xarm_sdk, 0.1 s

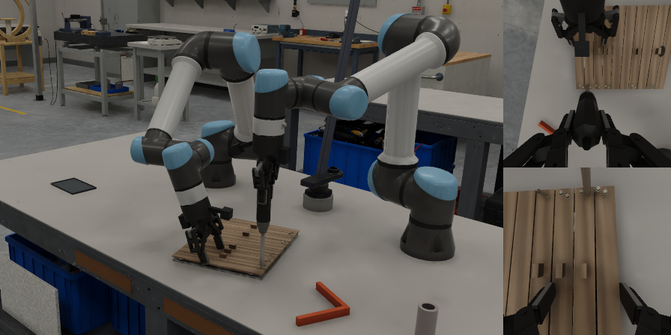R 545 45 30, -17 30 -94, 94 32 -6, 85. L 498 179 220, 1 -1 -100, -95 -32 -1, 35. Camera 1555 1042 698, -72 -62 -29, -66 75 3
right.set_servo_cartesian([544.7, 44.7, 29.8, -176.1, -19.9, 107.5])
right.set_gripper_position(850)
left.set_servo_cartesian([498.3, 179.0, 220.0, -179.5, -0.5, -71.3])
left.set_gripper_position(345)

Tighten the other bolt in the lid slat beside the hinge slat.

right.set_servo_cartesian([544.4, 44.7, 26.9, -176.5, -20.0, 107.7])
left.set_servo_cartesian([497.4, 179.5, 216.1, -179.3, -0.6, -71.3])
left.set_gripper_position(248)
